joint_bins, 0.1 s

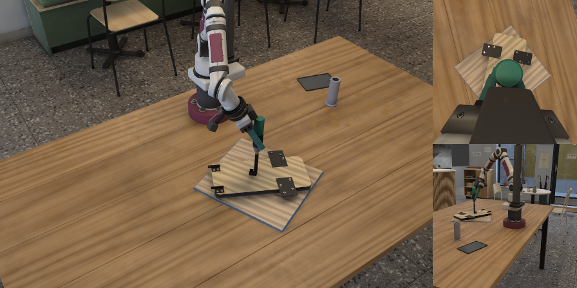R joints 29 29 102 15 70 -138, 395 -82 166, 16 46 -87, 94 -34 0, 30. Camera 1183 -754 1045, -63 42 -65, 55 83 0

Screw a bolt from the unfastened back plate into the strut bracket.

128 128 129 128 128 127 0
